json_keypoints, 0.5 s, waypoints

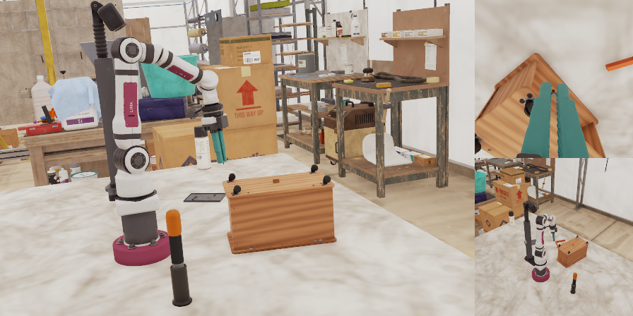R 280 92 234, 8 -8 -99, 79 61 1, 6. Camera -60 -1504 608, 23 95 -22, 96 -25 -8
{"arm": {"points": [270.7, 101.3, 353.1, 269.8, 83.8, 233.7, 290.4, 99.6, 234.0]}}

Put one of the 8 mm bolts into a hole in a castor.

{"arm": {"points": [268.5, 54.9, 335.6, 269.5, 37.0, 216.5, 285.9, 49.6, 216.6]}}
